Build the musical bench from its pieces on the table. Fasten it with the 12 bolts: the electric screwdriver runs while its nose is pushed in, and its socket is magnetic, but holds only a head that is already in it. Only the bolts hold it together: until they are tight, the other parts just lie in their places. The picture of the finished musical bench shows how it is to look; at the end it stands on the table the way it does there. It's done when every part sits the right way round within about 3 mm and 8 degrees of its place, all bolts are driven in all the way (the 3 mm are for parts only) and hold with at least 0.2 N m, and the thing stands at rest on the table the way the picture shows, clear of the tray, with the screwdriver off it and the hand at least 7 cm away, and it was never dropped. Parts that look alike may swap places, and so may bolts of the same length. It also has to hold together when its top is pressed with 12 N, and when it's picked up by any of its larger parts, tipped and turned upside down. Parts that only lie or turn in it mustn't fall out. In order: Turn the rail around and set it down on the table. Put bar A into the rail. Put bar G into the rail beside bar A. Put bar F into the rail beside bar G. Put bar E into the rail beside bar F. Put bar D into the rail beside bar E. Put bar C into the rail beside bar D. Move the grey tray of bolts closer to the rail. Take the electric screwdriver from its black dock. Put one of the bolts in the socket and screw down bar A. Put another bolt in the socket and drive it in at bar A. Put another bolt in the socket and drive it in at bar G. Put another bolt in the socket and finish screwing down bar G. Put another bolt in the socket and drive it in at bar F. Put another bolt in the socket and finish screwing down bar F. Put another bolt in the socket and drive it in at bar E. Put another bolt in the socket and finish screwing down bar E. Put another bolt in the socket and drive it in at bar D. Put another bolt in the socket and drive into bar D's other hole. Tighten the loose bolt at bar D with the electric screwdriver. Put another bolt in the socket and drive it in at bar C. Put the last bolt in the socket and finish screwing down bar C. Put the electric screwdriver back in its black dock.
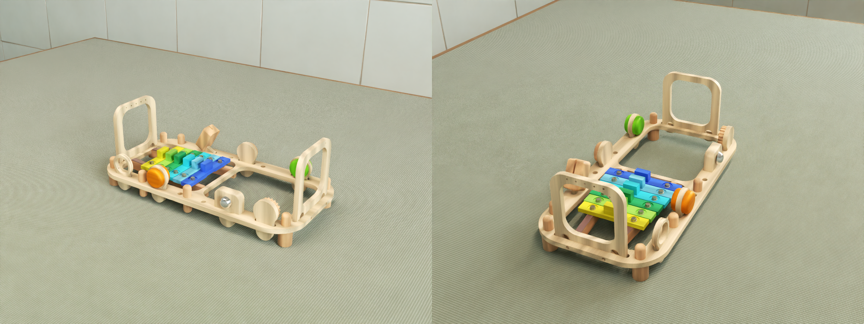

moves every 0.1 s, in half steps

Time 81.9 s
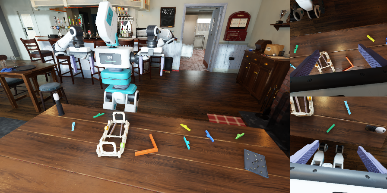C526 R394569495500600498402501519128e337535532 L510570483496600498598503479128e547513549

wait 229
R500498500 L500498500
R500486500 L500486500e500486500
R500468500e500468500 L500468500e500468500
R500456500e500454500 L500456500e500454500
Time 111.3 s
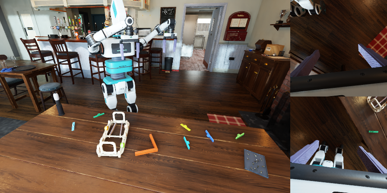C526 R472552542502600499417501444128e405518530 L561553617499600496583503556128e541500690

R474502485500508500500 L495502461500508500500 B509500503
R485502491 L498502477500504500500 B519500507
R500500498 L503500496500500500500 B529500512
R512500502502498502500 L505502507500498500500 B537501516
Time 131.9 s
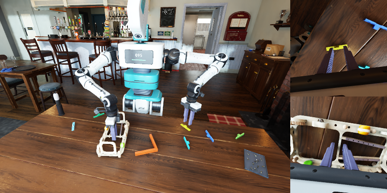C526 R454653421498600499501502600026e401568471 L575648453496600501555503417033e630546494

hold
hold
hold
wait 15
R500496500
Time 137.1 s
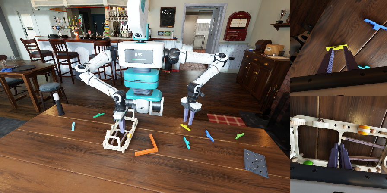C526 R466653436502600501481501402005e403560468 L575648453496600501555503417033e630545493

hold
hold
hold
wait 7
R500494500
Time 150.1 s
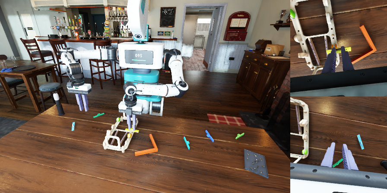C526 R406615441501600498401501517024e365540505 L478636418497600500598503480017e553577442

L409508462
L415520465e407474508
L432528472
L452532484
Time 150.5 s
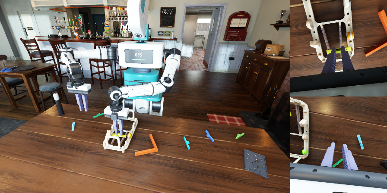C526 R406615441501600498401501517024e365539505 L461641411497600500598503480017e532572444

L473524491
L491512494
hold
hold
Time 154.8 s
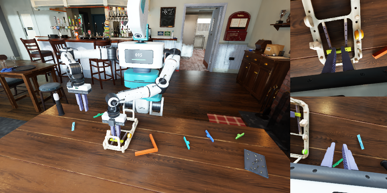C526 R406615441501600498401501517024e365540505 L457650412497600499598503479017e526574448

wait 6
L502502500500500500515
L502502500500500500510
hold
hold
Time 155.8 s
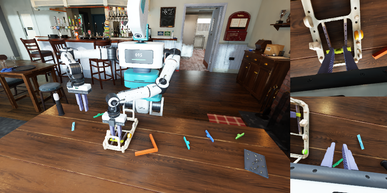C526 R406615441501600498401501517024e365540505 L458650412497600499598503479030e526574448

hold
hold
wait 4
L500498500
L498488500
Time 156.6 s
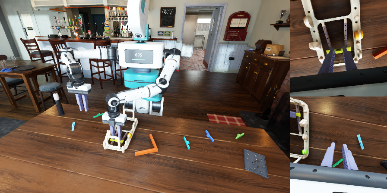C526 R406615441501600498401501517024e365540505 L458650412497600499598503479027e526574448

L498478500
L500472500
L502474500
L502486500
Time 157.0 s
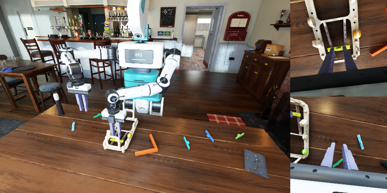C526 R406615441501600498401501517024e365540505 L458644412497600498598503479027e527573446

L500496500
hold
hold
hold
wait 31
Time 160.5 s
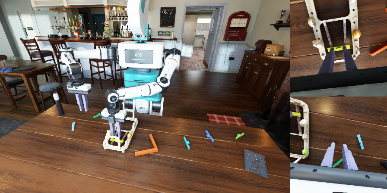C526 R406615441501600498401501517024e365540505 L458644412497600499598503479027e527572446

L504488501
L510468502500500500505
L528450503500498500500
L554442503500494500500
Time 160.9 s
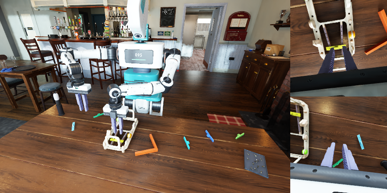C526 R406615441501600498401501517024e365540505 L462636412497600498598503480027e531571444

L578456506502490500500e583498478
L594480506502488498504
L602496508502486498500
L602502510502484498504
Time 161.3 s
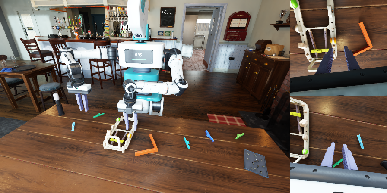C526 R406615441501600498401501517024e365539505 L480631413497600498599503488036e552573441

L602502510500482498500
L604500510500480500504
L602500510502480500500
L602502508502480498505
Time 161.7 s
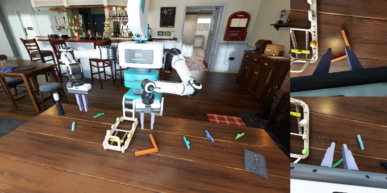C526 R406615441501600498401501517024e365539505 L506631415497600497600503505049e573576445

L602502508502480498500e588492530
L600502507502480498504
L600502509500480500500
L602502510500480500505
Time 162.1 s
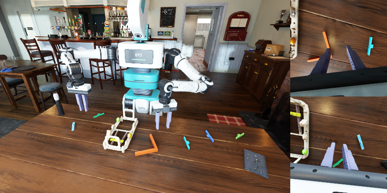C526 R406615441501600498401501517024e365539505 L529631416497600496598504520058e593575453

L604502510502480498500
L602500508502480498505
L602500508500482500500
L604500508500482500505
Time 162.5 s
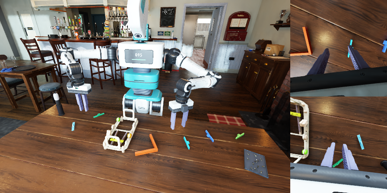C526 R406615441501600498401501517024e365539505 L553631417497600497594504535068e610569466

L605500506500482500500
L601500503500484500505
L601498505500486498500
L602498510500488498505
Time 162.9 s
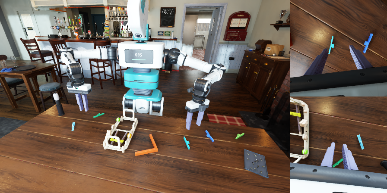C526 R406615441501600498401501517024e365539505 L576631418498600496589503546078e622560478

L602500512500492500500
L604500510500496500505
L604500510
L602500512500498500504
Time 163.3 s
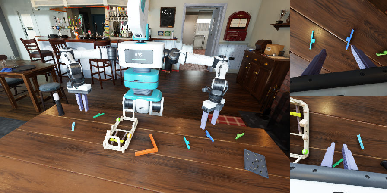C526 R406615441501600498401501517024e365539505 L599631420498600496587504548087e628548489

L604500510
L606498506500500498505
L605500506
L602502508500500498503
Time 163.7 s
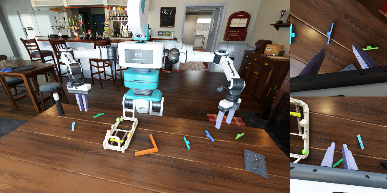C526 R406615441501600498401501517024e365539505 L622631422498600496587503549095e630540495

L600502509
L600498511500500500504
L598504511
L596518509
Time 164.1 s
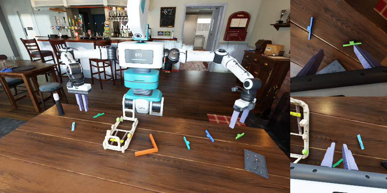C526 R406615441501600498401501517024e365539505 L645632424498600496587504548099e630539496

L582542504
L565566501500500498503
L545572500
L528564501
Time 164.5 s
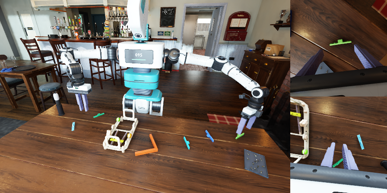C526 R406615441501600498401501517024e365539505 L658645424497600497587504549102e628550490

R500500500 L514542500
hold
hold
hold
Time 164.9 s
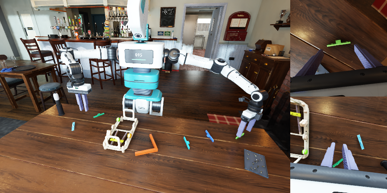C526 R406615441501600498401501517024e365539505 L659649424498600496587503548102e627554488

hold
hold
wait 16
L500504502
L496516510
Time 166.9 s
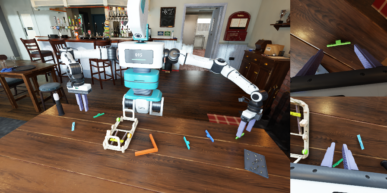C526 R406615441501600498401501517024e365539505 L659650425498600496587503548102e627554488

L493528517
L496532511
L499532506
L498524502500498500500
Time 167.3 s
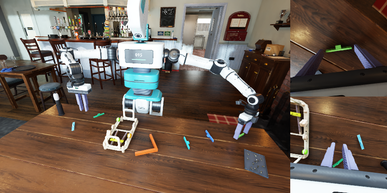C526 R406615441501600498401501517024e365539505 L658657427498600497587503549102e627555489

L500514500
L500508500
hold
hold
hold
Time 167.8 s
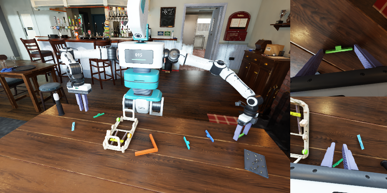C526 R406615441501600498401501517024e365539505 L658658427499600496587503549102e627556488

L500498502500500500460
L500498500500500500460
L500500500500500500460
hold
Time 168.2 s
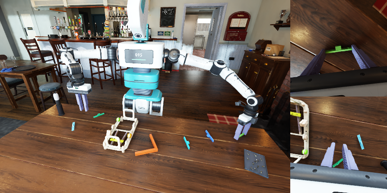C526 R406615441501600498401501517024e365539505 L658658427499600496587503549085e627556488

L500500500500500500460
L500500500500500500490
L500500500500500500490
L500500500500500500490
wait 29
L500498500
L500486500
L498468500
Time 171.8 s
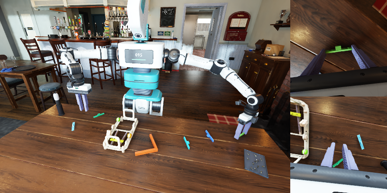C526 R406615441501600498401501517024e365539505 L658656427499600496587503549085e627555489

L494450501
L488436500499500504500
L478420500502500513500
L467408502505500519500
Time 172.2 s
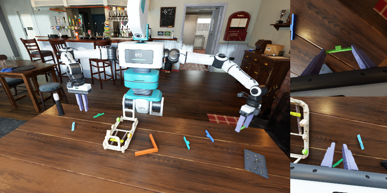C526 R406615441501600498401501517024e365539505 L655642427495600497587506549085e629546492

L447414501504500523500
L425428499505500527500
L407454498507500530500
L395476496507500532500
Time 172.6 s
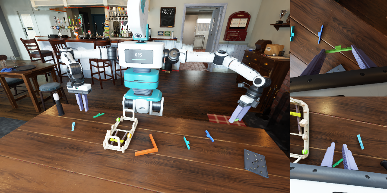C526 R406615441501600498401501517024e365539505 L636626427474596501584522550085e630541494

L389490495506502534500
L387496495506500534500
L387496497506500534500
L387496498504500533500
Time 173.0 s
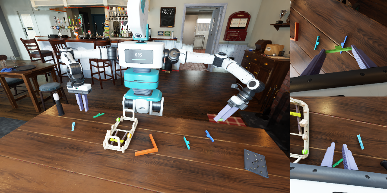C526 R406615441501600498401501517024e365539505 L610624426450587506576540551085e630544493

L385494498505500531500
L385494496505500529500
L385496494508496526500
L389498495508494522500
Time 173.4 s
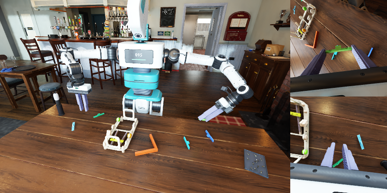C526 R406615441501600498401501517024e365539505 L585622426434574509566552555085e629548491

L391496495512490514500e496510489
R502500498e500506498 L393496496515484507500
R519500497 L395498496518482501500
R539498495500504500500 L399500497519480497500
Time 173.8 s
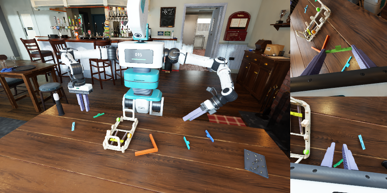C526 R409615441501600498402501518024e365540503 L561622425430571510556546568085e628551488

R566492485500524490500 L399498495519478497500
R585490480500546478505 L397498494521478498500
R591492477502562468500 L397500496523478496500
R591492477505572460504e503510494 L397502496523476496500
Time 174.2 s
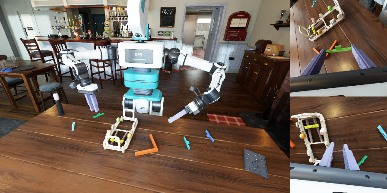C526 R428613436518598495417518553029e368542498 L538623424431571510545532584085e624558482

R589490479512576457500 L397502496521476498500
R585488480516576454500 L399502497521476496500
R584488482522574453500 L397500494521478496500
R586484483528572454503e500516500 L397500496521478498500e460532448
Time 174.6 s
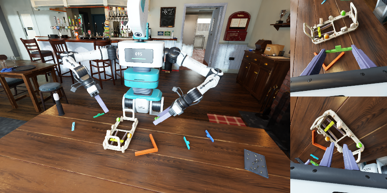C526 R446610431546588491469526591028e369546497 L515623423431572510530515594085e616566473

R590482483533568453500 L395498496519480497500
R592480484537562454500 L395494494517482497500
R588482483531548463500 L395494494513486498500
R580488482521530475500 L399498495508488499500
